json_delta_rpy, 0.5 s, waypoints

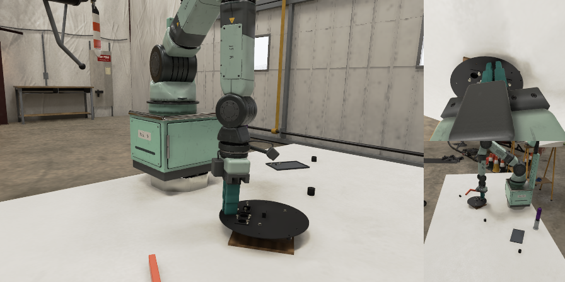R 336 -102 810, -2 -3 -100, -88 47 0, 8. Camera 806 -572 1091, -74 65 -19, 66 75 2

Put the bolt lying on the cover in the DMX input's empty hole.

{"arm": {"position": {"x": -0.1, "y": -0.1, "z": 0.0}, "grip": 0.00}}
